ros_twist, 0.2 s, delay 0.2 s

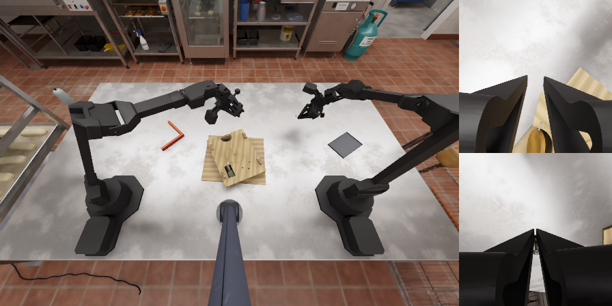R 449 -350 838, 13 48 -87, -87 48 13, 2. L 414 -44 917, 34 -51 -79, -82 -57 2, 15. Head 0 60. Camera -93 0 1412, 50 0 -87, 0 -100 0

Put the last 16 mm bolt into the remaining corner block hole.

right_twist: {linear: {x: 0.014, y: 0.196, z: 0.033}, angular: {x: 0.30, y: -0.30, z: 0.51}}
right_gripper: {position: 0.000}
left_twist: {linear: {x: 0.006, y: -0.008, z: -0.009}, angular: {x: 0.00, y: 0.00, z: 0.00}}
left_gripper: {position: 0.015}
head: {pan: 0.00, tilt: 0.00}
